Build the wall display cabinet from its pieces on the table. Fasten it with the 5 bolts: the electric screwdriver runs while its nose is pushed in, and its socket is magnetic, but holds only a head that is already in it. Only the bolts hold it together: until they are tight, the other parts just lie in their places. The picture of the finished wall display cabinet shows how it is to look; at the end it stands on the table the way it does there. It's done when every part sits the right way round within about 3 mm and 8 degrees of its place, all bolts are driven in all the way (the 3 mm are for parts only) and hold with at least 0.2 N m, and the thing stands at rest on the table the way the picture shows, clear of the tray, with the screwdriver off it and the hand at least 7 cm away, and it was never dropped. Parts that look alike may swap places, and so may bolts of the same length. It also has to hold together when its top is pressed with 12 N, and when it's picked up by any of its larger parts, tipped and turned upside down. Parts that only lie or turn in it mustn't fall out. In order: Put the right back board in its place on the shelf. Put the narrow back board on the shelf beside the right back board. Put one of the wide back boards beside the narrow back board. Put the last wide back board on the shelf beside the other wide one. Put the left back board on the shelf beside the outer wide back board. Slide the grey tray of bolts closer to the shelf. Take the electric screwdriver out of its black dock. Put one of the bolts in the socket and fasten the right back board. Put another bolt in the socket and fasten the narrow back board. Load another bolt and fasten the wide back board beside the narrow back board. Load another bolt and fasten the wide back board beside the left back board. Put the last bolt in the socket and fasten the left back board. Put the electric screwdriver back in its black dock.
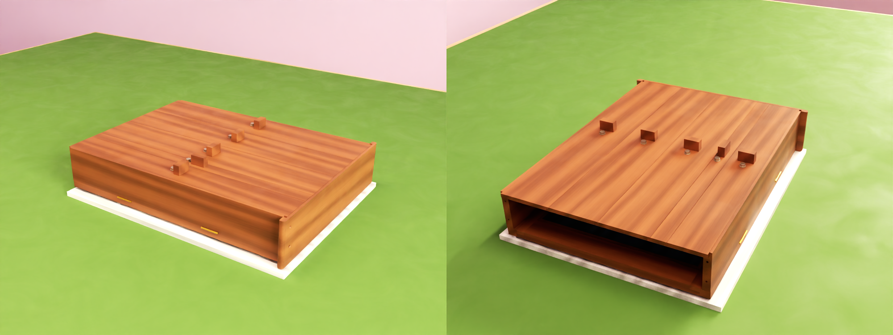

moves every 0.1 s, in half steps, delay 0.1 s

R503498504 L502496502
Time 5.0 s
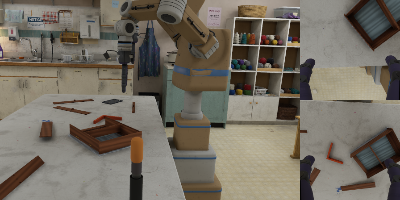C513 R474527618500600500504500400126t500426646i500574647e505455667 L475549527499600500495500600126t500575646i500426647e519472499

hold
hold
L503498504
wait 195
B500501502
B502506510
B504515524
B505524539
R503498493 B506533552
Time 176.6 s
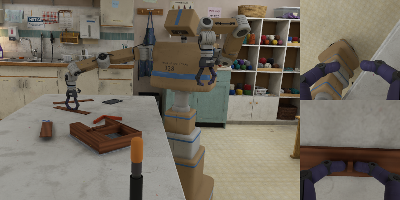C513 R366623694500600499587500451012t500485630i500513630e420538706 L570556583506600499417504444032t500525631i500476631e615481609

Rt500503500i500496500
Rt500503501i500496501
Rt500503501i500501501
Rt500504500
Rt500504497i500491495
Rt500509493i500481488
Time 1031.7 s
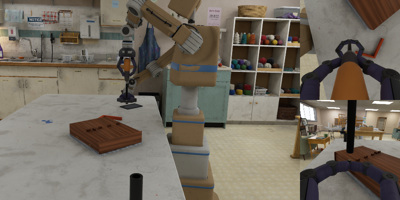C513 R467591624506501400400502494000t500492630i500506631e508550710 L467549624499600501400499494023t500519645i500479645e487461573

R503484506
R501484506
R501486504
R501488504
R502490502
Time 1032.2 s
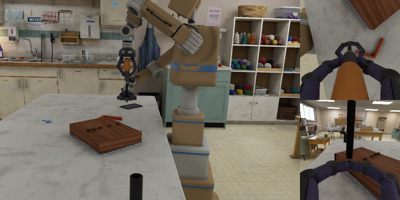C513 R467588625506501400400502494000t500493630i500506631e508550713 L467549624499600501400499494023t500519645i500479645e487461573

R504492499
hold
R504494499
hold
hold
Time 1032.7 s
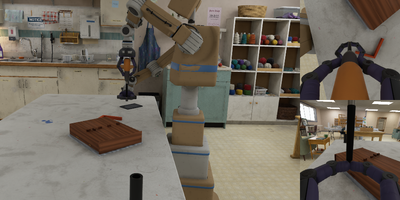C513 R467587625506501400400502494000t500493630i500506631e509550714 L467549624499600501400499494023t500519645i500479645e487461573

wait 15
R502496502
R502494502
R504494499
hold
hold
R504494499
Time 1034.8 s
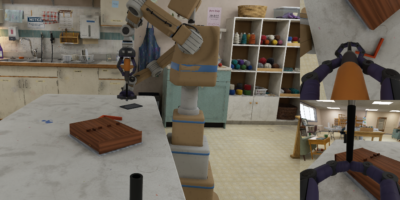C513 R467587625506501400400502494000t500493630i500506631e509550714 L467549624499600501400499494023t500519645i500479645e487461573

hold
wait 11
R502498500
R502500500
hold
hold
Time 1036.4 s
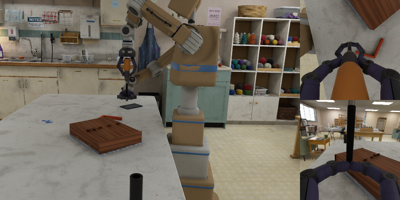C513 R467587625506500400400502494000t500493630i500506631e509550714 L467549624499600501400499494023t500519645i500479645e487461573

R502496500
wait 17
R504498499
R504500499
hold
hold
